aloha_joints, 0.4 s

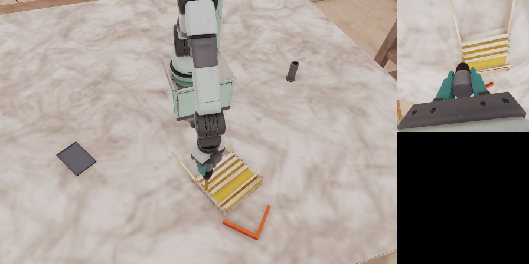R joints 11 33 2 114 -2 34 -30, 432 -102 196, -1 0 -100, -38 92 0, 36. Camera 901 -280 1010, -59 19 -78, 30 95 0
[0.193, 0.568, 0.037, 1.985, -0.040, 0.596, -0.521, 0.38]

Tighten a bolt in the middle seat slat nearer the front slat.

[0.195, 0.563, 0.038, 1.984, -0.040, 0.602, -0.522, 0.00]
